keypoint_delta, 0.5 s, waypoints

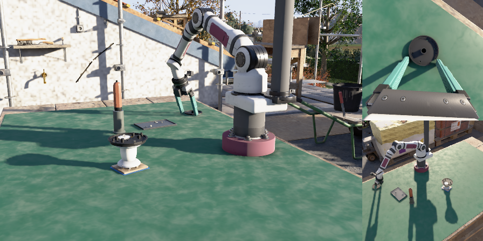R 33 376 1685, 24 93 27, 74 0 -67, 75. Camera 391, 0 24 97, 100 1 0

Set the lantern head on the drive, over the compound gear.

R502497501485507485485507485
